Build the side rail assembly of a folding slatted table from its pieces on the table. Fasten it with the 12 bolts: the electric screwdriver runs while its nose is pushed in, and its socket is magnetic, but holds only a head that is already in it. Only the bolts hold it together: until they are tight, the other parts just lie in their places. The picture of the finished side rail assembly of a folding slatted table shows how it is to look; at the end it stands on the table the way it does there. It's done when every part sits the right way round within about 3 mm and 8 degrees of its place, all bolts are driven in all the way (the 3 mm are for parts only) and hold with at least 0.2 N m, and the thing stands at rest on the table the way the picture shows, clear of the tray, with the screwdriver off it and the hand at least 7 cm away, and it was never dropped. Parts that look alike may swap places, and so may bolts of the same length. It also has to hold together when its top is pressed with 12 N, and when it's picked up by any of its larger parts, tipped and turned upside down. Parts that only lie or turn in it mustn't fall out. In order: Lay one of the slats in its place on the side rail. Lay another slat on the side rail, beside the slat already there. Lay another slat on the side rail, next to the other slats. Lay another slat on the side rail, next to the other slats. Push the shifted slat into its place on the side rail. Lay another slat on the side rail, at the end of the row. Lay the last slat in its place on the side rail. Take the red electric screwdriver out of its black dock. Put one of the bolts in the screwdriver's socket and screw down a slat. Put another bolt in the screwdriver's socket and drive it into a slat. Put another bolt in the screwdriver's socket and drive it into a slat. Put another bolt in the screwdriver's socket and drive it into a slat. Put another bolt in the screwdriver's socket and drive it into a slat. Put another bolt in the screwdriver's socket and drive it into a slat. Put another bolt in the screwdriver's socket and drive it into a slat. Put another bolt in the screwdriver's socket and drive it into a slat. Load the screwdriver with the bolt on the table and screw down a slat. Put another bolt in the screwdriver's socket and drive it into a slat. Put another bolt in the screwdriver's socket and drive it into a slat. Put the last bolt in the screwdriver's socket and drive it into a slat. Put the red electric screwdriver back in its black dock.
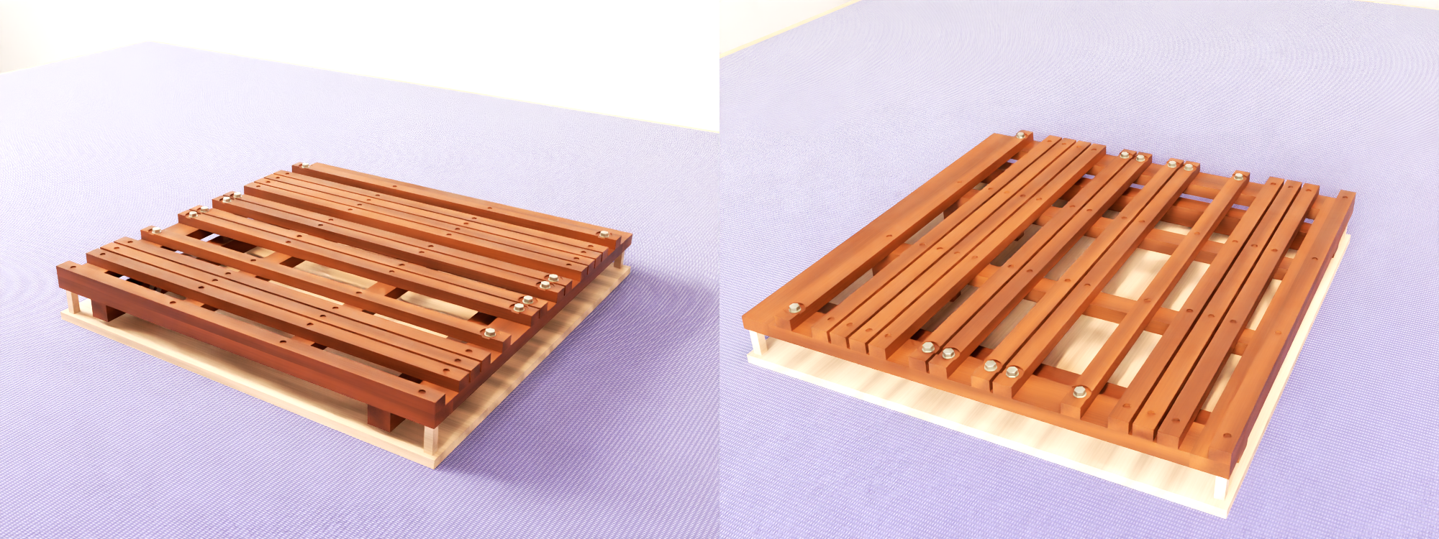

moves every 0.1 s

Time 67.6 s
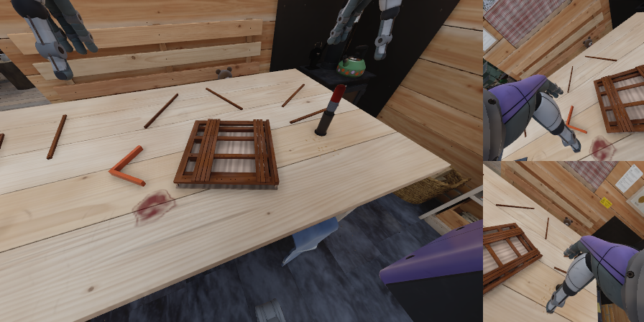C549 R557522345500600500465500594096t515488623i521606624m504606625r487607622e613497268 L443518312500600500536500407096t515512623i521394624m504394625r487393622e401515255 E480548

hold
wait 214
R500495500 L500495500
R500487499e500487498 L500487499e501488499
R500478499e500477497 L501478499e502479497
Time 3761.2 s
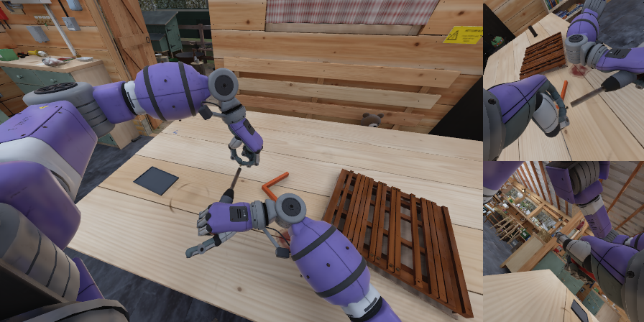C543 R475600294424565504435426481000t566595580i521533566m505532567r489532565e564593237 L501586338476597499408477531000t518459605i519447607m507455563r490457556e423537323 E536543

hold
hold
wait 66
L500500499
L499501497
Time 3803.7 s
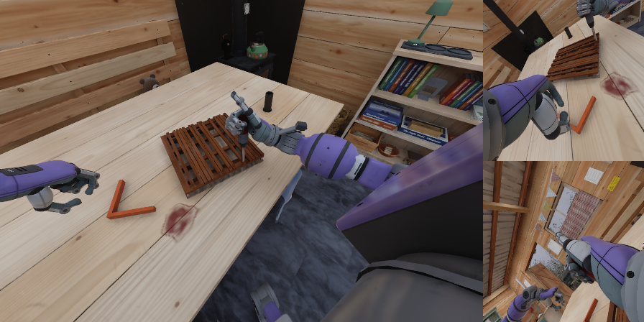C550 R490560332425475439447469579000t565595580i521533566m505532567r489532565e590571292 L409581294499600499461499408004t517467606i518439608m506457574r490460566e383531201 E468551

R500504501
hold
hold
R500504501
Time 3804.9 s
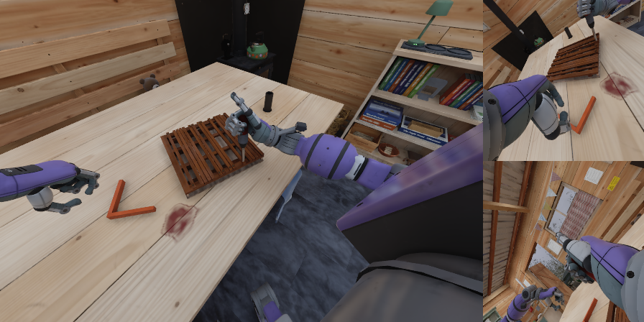C550 R490560332425475439446469579000t565595580i521533566m505532567r489532565e590571292 L409581294499600499461499408004t517467606i518439608m506457574r490460566e383531201 E468551

R501505501
hold
R500504501
hold
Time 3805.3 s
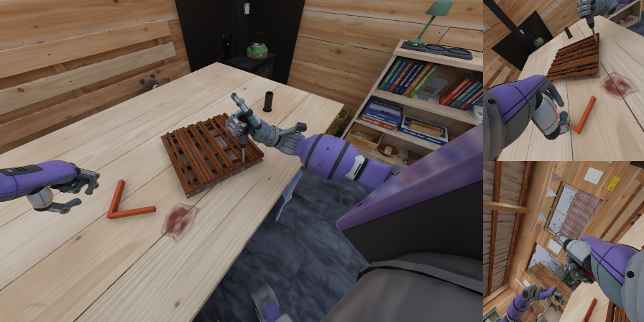C550 R490561332425475439447469579000t565595580i521533566m505532567r489532565e590571292 L409581294499600499461499408004t517467606i518439608m506457574r490460566e383531201 E468551

hold
hold
R500505500
hold
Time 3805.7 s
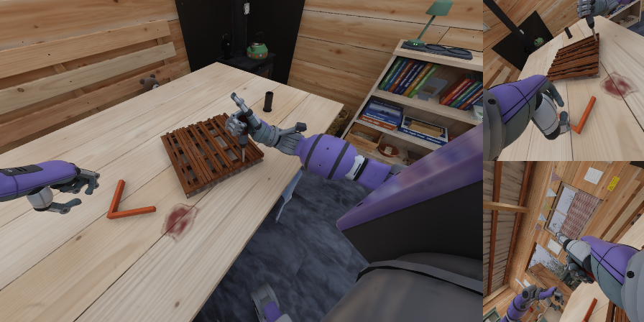C550 R490561332425475439447469579000t565595580i521533566m505532567r489532565e590571292 L409581294499600499461499408004t517467606i518439608m506457574r490460566e383531201 E468551

R500504501
hold
R501504501
hold
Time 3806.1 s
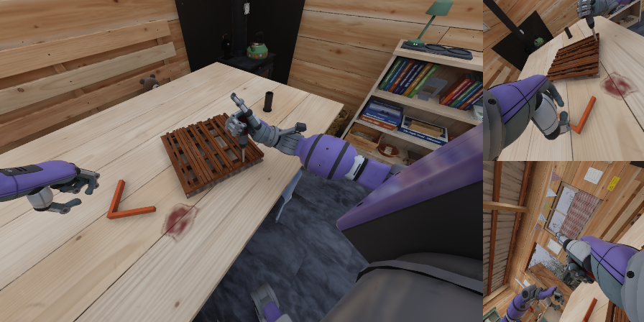C550 R490561332425475439446469579000t565595580i521533566m505532567r489532565e590571292 L409581294499600499461499408004t517467606i518439608m506457574r490460566e383531201 E468551

hold
R500505501
hold
hold
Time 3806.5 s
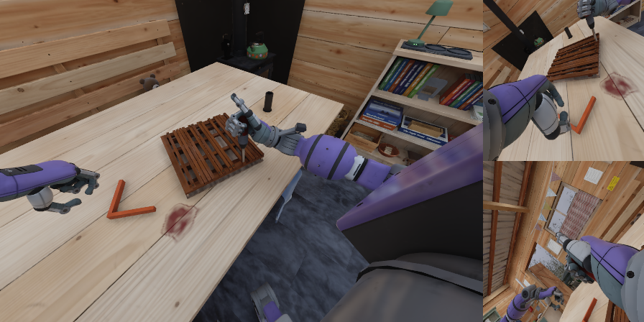C550 R490561332425475439446469579000t565595580i521533566m505532567r489532565e590572291 L409581294499600499461499408004t517467606i518439608m506457574r490460566e383531201 E468551

hold
hold
hold
hold
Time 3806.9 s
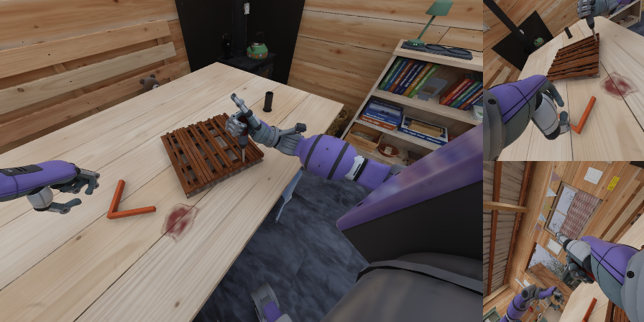C550 R490561332425475439446469579000t565595580i521533566m505532567r489532565e590572291 L409581294499600499461499408004t517467606i518439608m506457574r490460566e383531201 E468551

hold
hold
R500505501
R500505501
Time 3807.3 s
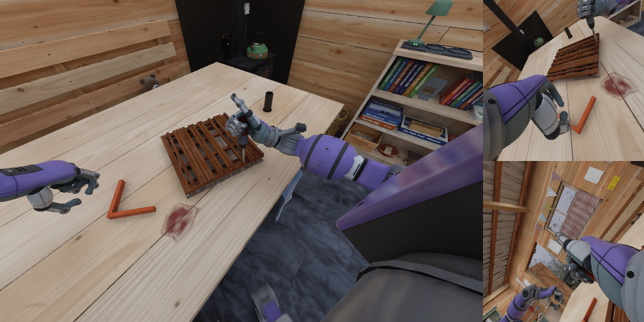C550 R490561332425475439446469578000t565595580i522532566m505532567r489532565e589572292 L409581294499600499461499408004t517467606i518439608m506457574r490460566e383531201 E468551

Rm500503492
hold
hold
hold
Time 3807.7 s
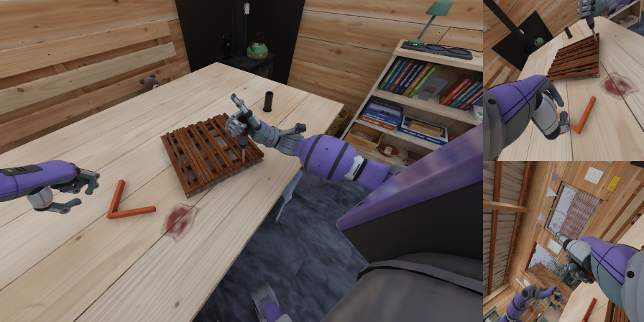C550 R490561332425475439446469578000t565595580i522533566m505532567r489532566e589572292 L409581294499600499461499408004t517467606i518439608m506457574r490460566e383531201 E468551

hold
hold
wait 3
Re509469523
hold
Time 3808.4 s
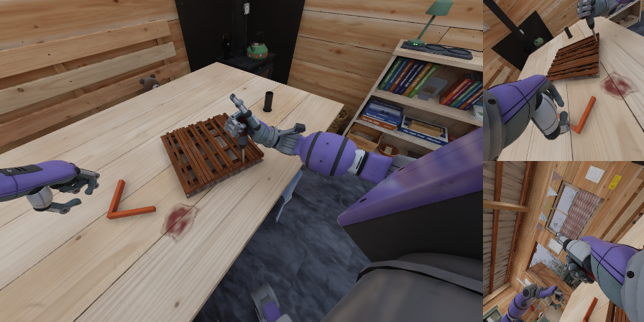C550 R490561332425476438446469578000t565595580i522533566m505532567r489532566e591567295 L409581294499600499461499408004t517467606i518439608m506457574r490460566e383531201 E468551

hold
hold
hold
R501502500499498500500
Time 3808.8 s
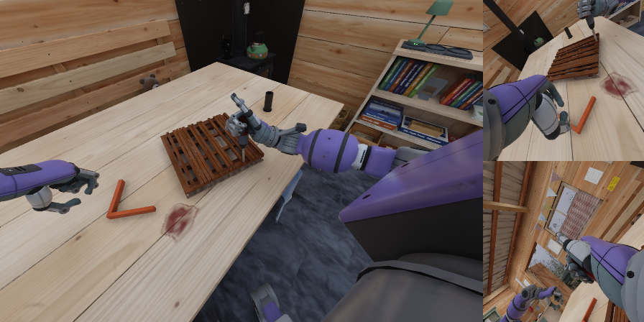C550 R490561332425475439446469578000t565595580i522533566m505532567r489532566e592563297 L409581294499600499461499408004t517467606i518439608m506457574r490460566e383531201 E468551

R501499500499496500500
R502499499499495500500
R502500499499495500500
R501501500500498500500
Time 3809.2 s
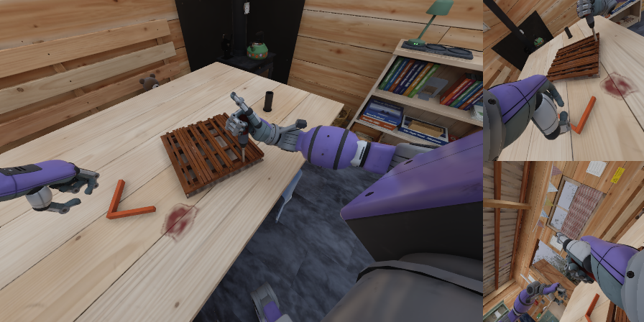C550 R491560331429475434441469575000t565595580i521533566m505532567r489532566e592562299 L409581294499600499461499408004t517467606i518439608m506457574r490460566e383531201 E468551

R500501501500502501500
R499499501
R500498501
R500497501
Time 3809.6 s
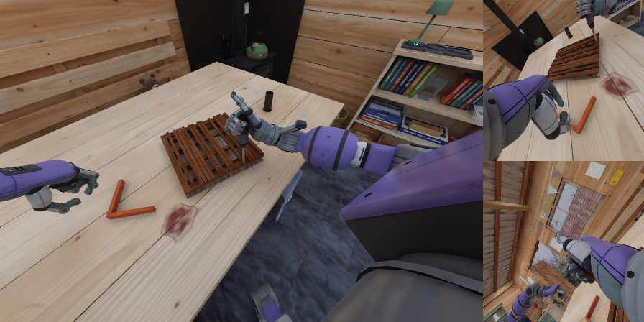C550 R491560332428474436443469576000t565595580i521533566m505532566r489532565e592562298 L409581294499600499461499408004t517467606i518439608m506457574r490460566e383531201 E468551

R500495500
hold
hold
hold
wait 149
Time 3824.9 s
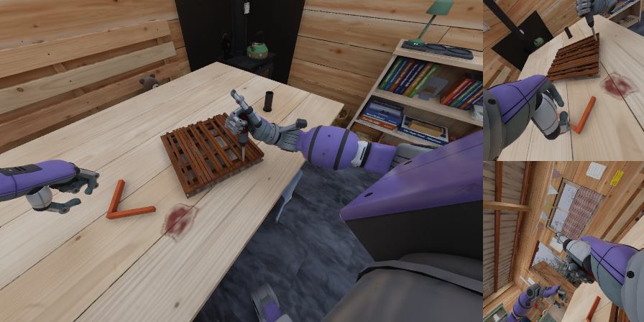C550 R491559331428474436443469576000t565595580i521533566m505532566r488532565e592562298 L409581294499600499461499408004t517467606i518439608m506457574r490460566e383531201 E468551

R500499500 L499500499501499500500
R500495500 L495495494504497497500
R500489500 L490488487508493493500t500502500i500499500
R500480499 L483478478513488488500i500498500
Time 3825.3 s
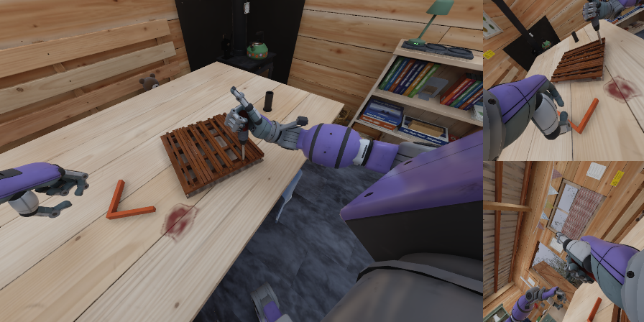C550 R491556332428474436443469576000t565595580i521533566m505532566r488532565e592561298 L407578291506600507468509406005t517468606i518438608m506457574r490460566e383531194 E468551

R500472498 L476471469517484483500
R500469499500500499500 L473467466518482479500t500503500i499497499
R499469499 L473467467517482478500t500501500i499499499
R499475500 L477472474514485481500t500502500i499498500
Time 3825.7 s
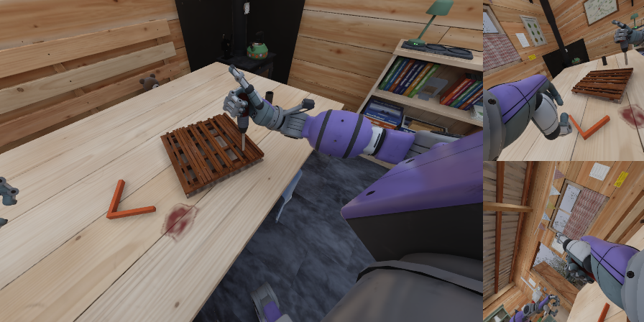C550 R490543331428474436443470576000t565595580i521533566m505532566r488532565e595555300 L397564279528589535498537407009t518470606i518436607m506457574r490460566e390525169 E468551

R500482500 L483480481510490485500
R500490501 L490489489506494491500
Lt500501500
hold
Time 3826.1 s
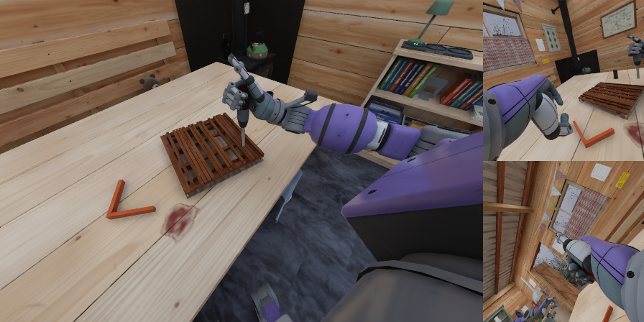C550 R490540332428474436443469576000t565595580i521533566m505532566r488532565e596553300 L394559275535583544510544410011t518471606i517435608m506457574r490460566e393521161 E468551

hold
L500500500
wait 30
B501499500
B502496500
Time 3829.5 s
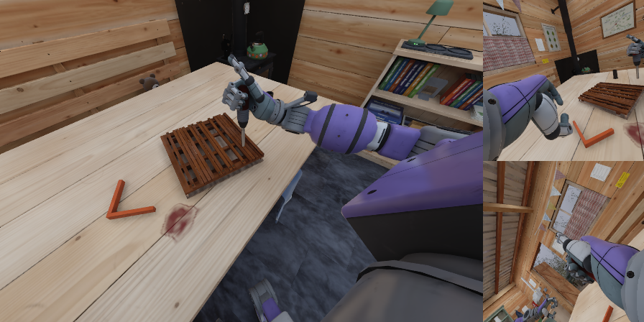C550 R490540332428474436443469576000t565595580i521533566m505532566r488532565e596553300 L394559275535583544509543410011t518472606i517435608m506457574r490460566e393521161 E468551

B505491500
B507487500
B510483500
B512479500
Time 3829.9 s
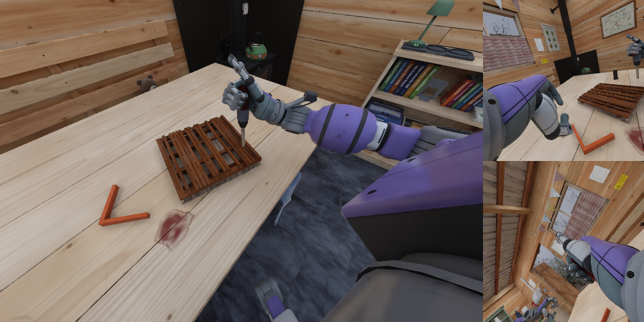C551 R486544332429474435442469576000t565595580i521533566m505532566r488532565e591557301 L390563274534583544510543411011t518472606i517435608m506457574r490460566e390526159 E468551

B514475499
B515471499
B517468500
B518467500
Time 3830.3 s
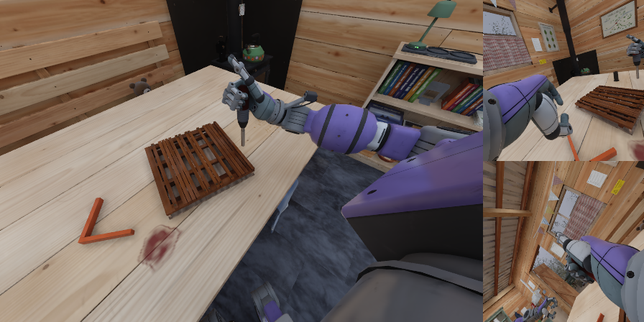C551 R486543329428474435442470576000t565595580i521533566m505532566r488532565e592556299 L390563272534583544510543410011t518472606i517435608m506457574r490460566e391525158 E468551

B520465499
B521463499
B521461500
B521461500
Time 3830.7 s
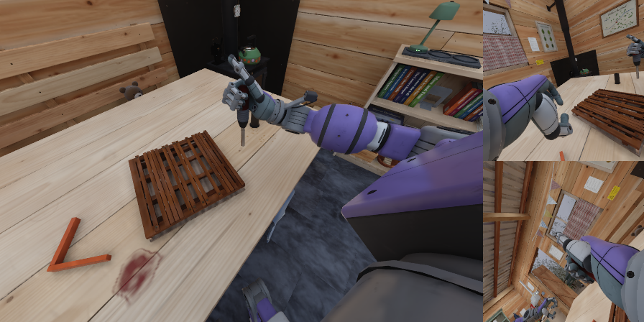C550 R490546334428474435442470576000t565595580i521533566m505532566r488532565e595559301 L394565276534583544510543410011t518472606i517435608m506457574r490460566e394527160 E468551

B522461499
B521462499
B521462500
B520463500
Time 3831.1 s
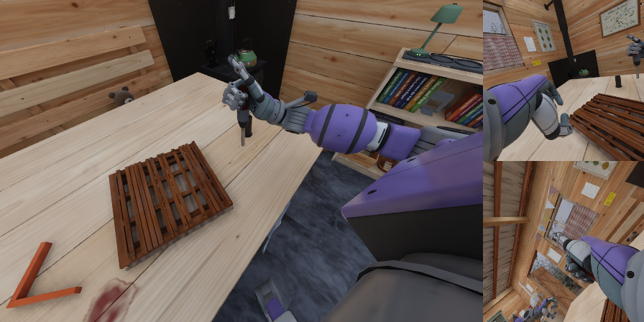C551 R493546337429474435442470575000t565595580i521533566m505532566r488532565e598559306 L397565279534583544511543411011t518472606i517435608m506457574r490460566e398528163 E468551

B519466499
B517469499
B516471500
B515474500
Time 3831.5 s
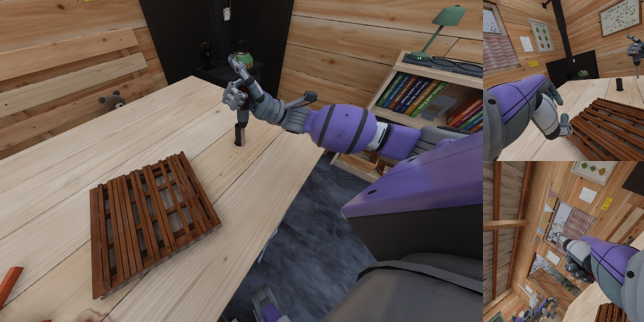C551 R490543331429474435442470575000t565595580i521533566m505532566r488532565e595556300 L394563273534583544511543411011t518472606i517435608m506457574r490460566e395525158 E468551

B513478500
B510481500
B508485500
B505490500
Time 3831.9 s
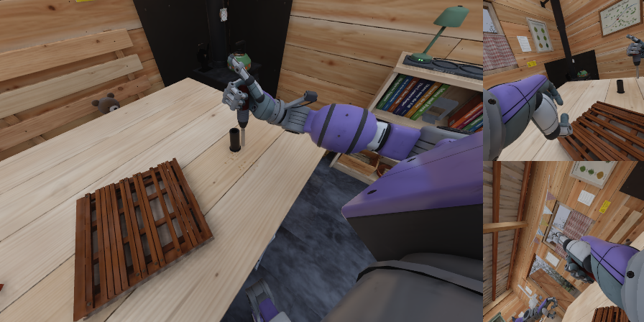C551 R489544331429474435442470576000t565595580i521533566m505532566r488532565e595556301 L393563274534583544510543410011t518472606i517435608m506457574r490460566e394525159 E468551

B503494500
hold
hold
hold
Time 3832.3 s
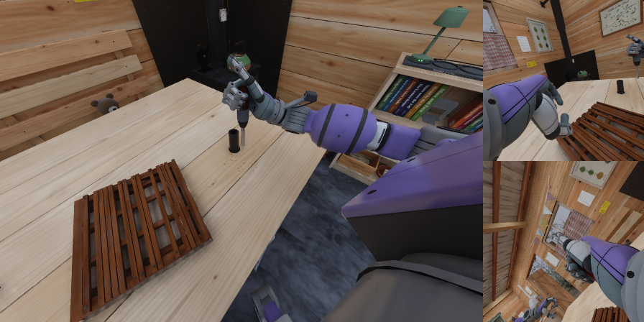C551 R490546331429474434441469575000t565595580i521533566m505532566r488532565e597559303 L395565273534583544511543411011t518472606i517435608m506457574r490460566e397527159 E468551

hold
hold
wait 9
R499499501
R497499507501502499500
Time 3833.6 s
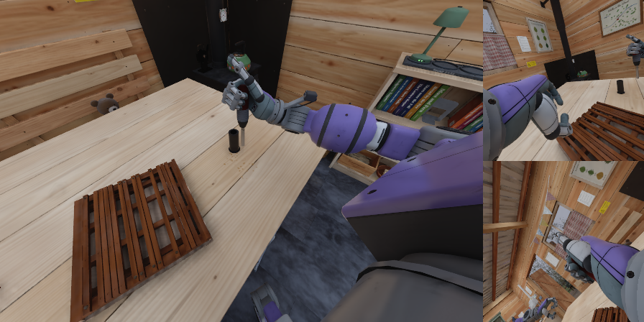C551 R490546332429474434442470575000t565595580i521533566m505532566r488532565e597559303 L395565273534583545511543411011t518472606i517435608m506457574r490460566e397527159 E468551

R494498515501504499500
R490495526500506499500
R486493537500508499500
R484491545500510500500
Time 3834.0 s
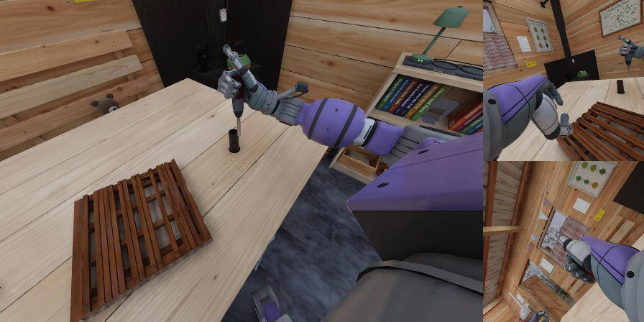C551 R485544345423475441449470580000t565595580i521533566m505532566r488532565e591561306 L395565273534583544511543411011t518472606i517435608m506457574r490460566e397527159 E468551

R483492547500511500500
R486502538500509500500
R491513525500506500500
R496519512
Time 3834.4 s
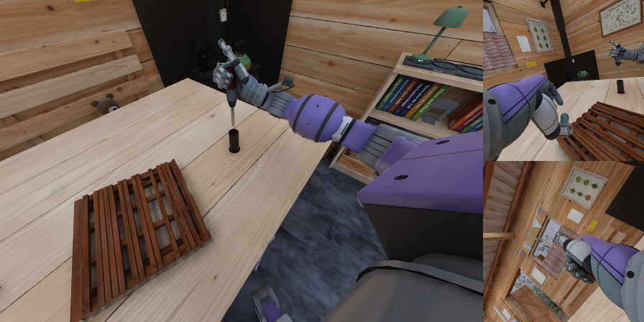C551 R480546359418474450457470585000t565595580i521533566m505532566r488532565e582565311 L395565273534583544511543411011t518472606i517435608m506457574r490460566e397527159 E468551

R500517504500502500500
R501510500
hold
hold
R500500500500500499500
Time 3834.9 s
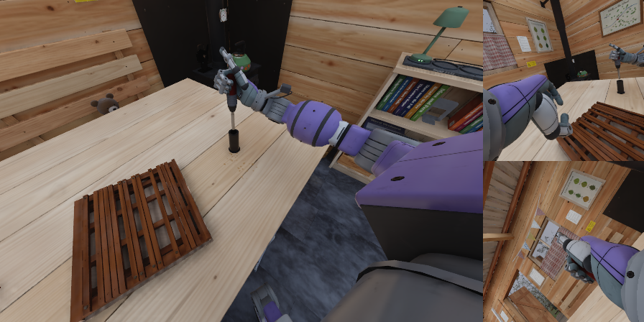C551 R480550359417473451459470586000t565595580i521533566m505532566r488532565e580567310 L395565273534583545511543411011t518472606i517435608m506457574r490460566e397527159 E468551

hold
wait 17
R500503499
R500508498
R500514498
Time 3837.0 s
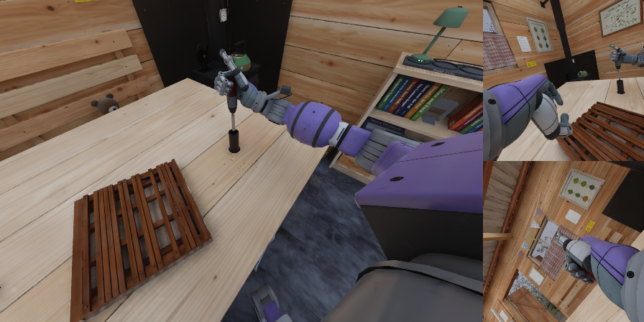C551 R480551359417474451459470586000t565595580i521533566m505532566r488532565e580568310 L395565273534583545511543411011t518472606i517435608m506457574r490460566e397527159 E468551

R500517499
R500519500
R501521500
R500521500
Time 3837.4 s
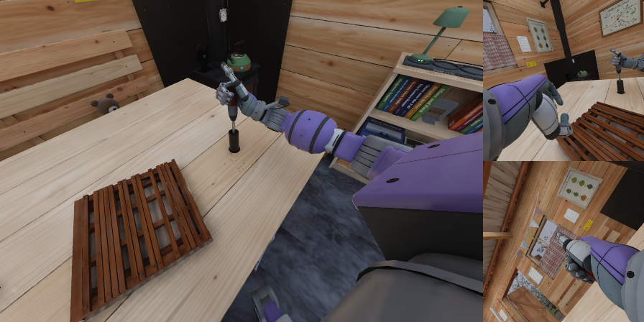C551 R480560359417473451459470586000t565595580i521533566m505532566r488532565e578571309 L395565273534583544511543411011t518472606i517435608m506457574r490460566e397527159 E468551

R500520499
R500518499
R499517499
R499512500
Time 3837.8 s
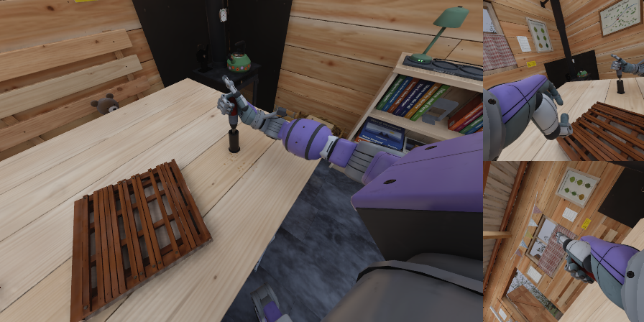C551 R480568359417473451459470586000t565595580i521533566m505532566r488532565e576574308 L395565273534583544511543411011t518472606i517435608m506457574r490460566e397527159 E468551

R500505500
hold
hold
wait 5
R500500500
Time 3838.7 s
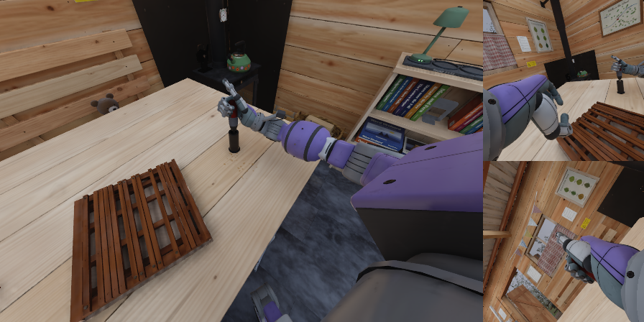C551 R480569359417473451458470586000t565595580i521533566m505532566r488532565e575575308 L395565273534583545511543411011t518472606i517435608m506457574r490460566e397527159 E468551

R500503500
R500505500
R500506500
R500505500
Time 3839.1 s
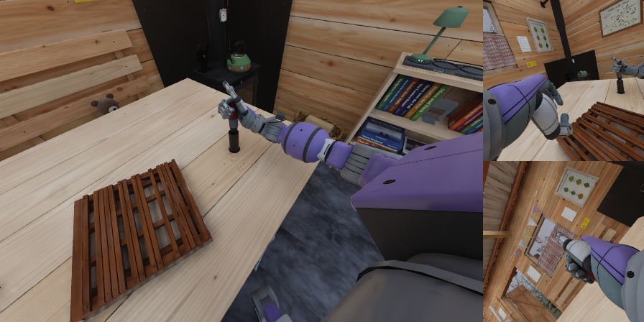C551 R480571359417473451458470586000t565595580i521533566m505532566r488532565e575575307 L395565273534583544511543411011t518472606i517435608m506457574r490460566e397527159 E468551

R500505500
R500505500
R500505500
R499506499
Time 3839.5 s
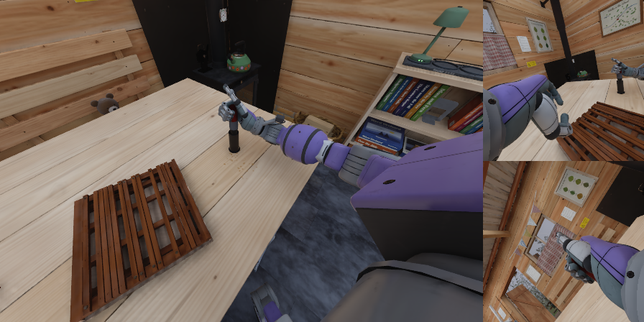C551 R480573359417473451458470586000t565595580i521533566m505532566r488532565e574576307 L395565273534583544511543411011t518472606i517435608m506457574r490460566e397527159 E468551

R499506499
R500506500
R500499500
hold
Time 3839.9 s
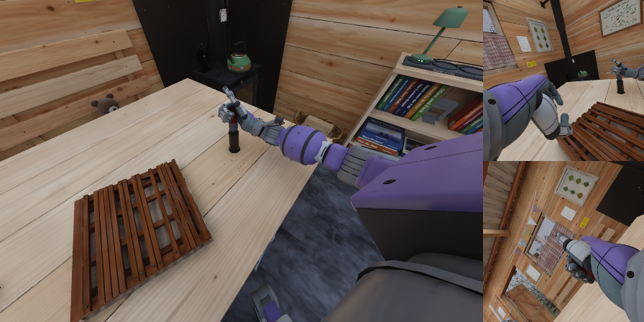C551 R480574359417474450458470586000t565595580i521532566m505532566r488532565e573577307 L395565273534583545511543411011t518472606i517435608m506457574r490460566e397527159 E468551

hold
hold
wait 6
R500500500500500500500i500501495m500502494r500501494
Ri500504500m500504500r500504499
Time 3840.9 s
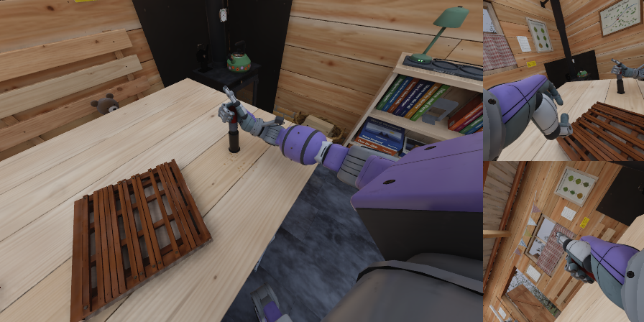C551 R480574359417473450458470586000t565595580i521532565m505531566r488532565e573577307 L395565273534583545511543411011t518472606i517435608m506457574r490460566e397527159 E468551

R500499500i501511505m500512505r500510502
R500498500i501520517m500522519r500518516
Rt499501500i501515505m500516506r500512504
R499498499i500518509m500520513r499516512
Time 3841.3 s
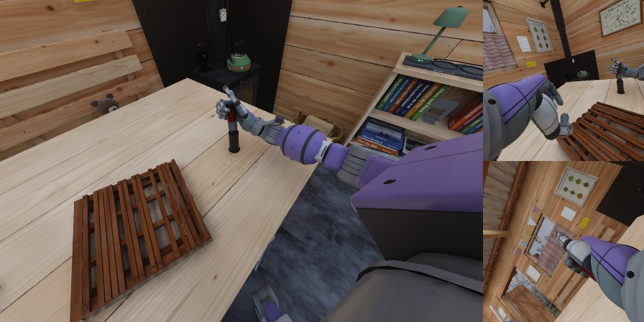C551 R480574359417474450458470586000t564595580i522548579m505549581r489546577e573577307 L395565273534583544511543411011t518472606i517435608m506457574r490460566e397527159 E468551

Ri500513503m500513506r499508505
R500498500i501520514m500522519r499512516
Ri500511507m500504507r500502505
R499499500i501512510m500507512r500509512
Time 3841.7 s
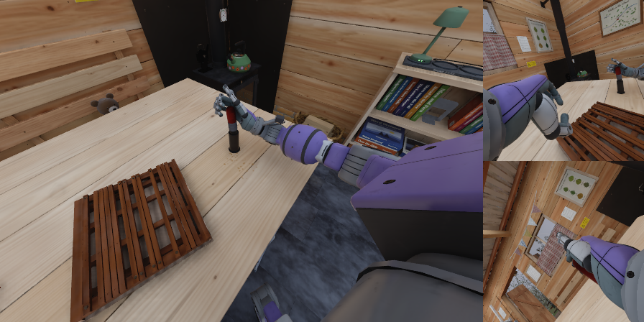C551 R480573359417473450458470586000t564596580i523566590m505567596r488557589e573576307 L395565273534583545511543411011t518472606i517435608m506457574r490460566e397527159 E468551

R500499501i501516514m500515513r499517515
R505499508i501513514m500515513r499517514
R510499516i500508508m500512507r499512507
R513499521m500506503r500508503
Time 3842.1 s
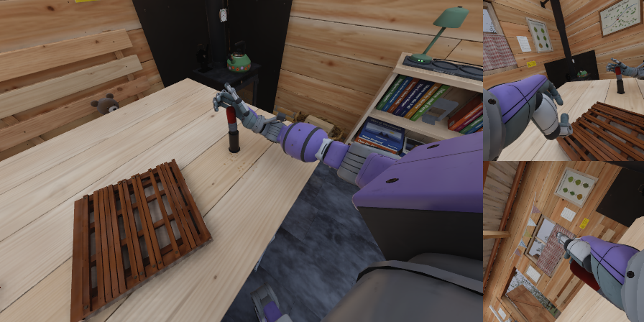C551 R482573362417473451458470586000t564596580i523581605m505580609r487574603e573575309 L395565273534583545511543411011t518472606i517435608m506457574r490460566e397527159 E468551

R514498522m500504502
R516496523r500503502
R517492525
R517484527
